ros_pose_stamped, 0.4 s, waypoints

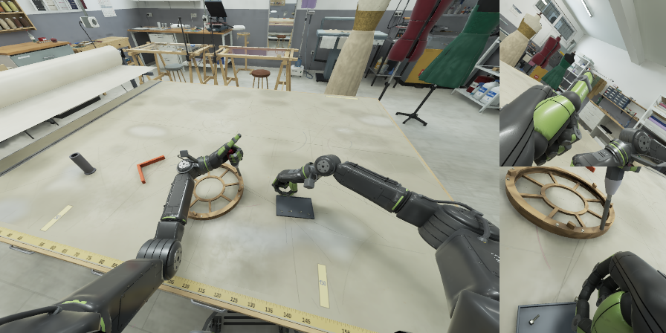R 501 -129 805, -16 14 -98, 59 81 2, 0, tips 18 41 106, 20 53 107, 7 45 62, -10 43 56, -22 42 51. L 544 10 968, -37 -93 -1, -87 35 -34, 0, tips 65 -95 79, 23 -33 64, 5 -31 65, -11 -30 66, -29 -45 76. Base. Head 0 45. Camera 105 -1 1365, 70 0 -71, 0 -100 0
right_pose: {position: {x: 0.5010, y: -0.1290, z: 0.8052}, orientation: {x: -0.306, y: -0.946, z: -0.043, w: 0.098}}
right_gripper: {position: 0.0000}
right_thumb: {thumb_x: 0.0182, thumb_y: 0.0408, thumb_z: 0.1056}
right_index: {index_x: 0.0196, index_y: 0.0532, index_z: 0.1073}
right_middle: {middle_x: 0.0067, middle_y: 0.0448, middle_z: 0.0624}
right_ring: {ring_x: -0.0103, ring_y: 0.0426, ring_z: 0.0562}
right_little: {little_x: -0.0217, little_y: 0.0418, little_z: 0.0512}
left_pose: {position: {x: 0.5442, y: 0.0102, z: 0.9679}, orientation: {x: 0.291, y: -0.648, z: 0.491, w: 0.504}}
left_gripper: {position: 0.0000}
left_thumb: {thumb_x: 0.0650, thumb_y: -0.0954, thumb_z: 0.0794}
left_index: {index_x: 0.0227, index_y: -0.0329, index_z: 0.0645}
left_middle: {middle_x: 0.0049, middle_y: -0.0309, middle_z: 0.0652}
left_ring: {ring_x: -0.0114, ring_y: -0.0303, ring_z: 0.0655}
left_little: {little_x: -0.0285, little_y: -0.0448, little_z: 0.0756}
base: {forward: 0.0000, left: 0.0000, turn_left: 0.000}
head: {pan: 0.001, tilt: 0.787}

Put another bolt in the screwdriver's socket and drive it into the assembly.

right_pose: {position: {x: 0.4926, y: -0.1111, z: 0.8311}, orientation: {x: -0.433, y: -0.872, z: -0.081, w: 0.213}}
right_thumb: {thumb_x: 0.0202, thumb_y: 0.0458, thumb_z: 0.1026}
right_index: {index_x: 0.0204, index_y: 0.0478, index_z: 0.1037}
right_middle: {middle_x: 0.0067, middle_y: 0.0448, middle_z: 0.0623}
right_ring: {ring_x: -0.0105, ring_y: 0.0429, ring_z: 0.0560}
right_little: {little_x: -0.0213, little_y: 0.0418, little_z: 0.0512}
left_pose: {position: {x: 0.5065, y: 0.0323, z: 0.9594}, orientation: {x: 0.215, y: -0.664, z: 0.550, w: 0.458}}
left_thumb: {thumb_x: 0.0642, thumb_y: -0.0962, thumb_z: 0.0792}
left_index: {index_x: 0.0224, index_y: -0.0359, index_z: 0.0607}
left_middle: {middle_x: 0.0050, middle_y: -0.0354, middle_z: 0.0592}
left_ring: {ring_x: -0.0111, ring_y: -0.0339, ring_z: 0.0604}
left_little: {little_x: -0.0288, little_y: -0.0450, little_z: 0.0740}
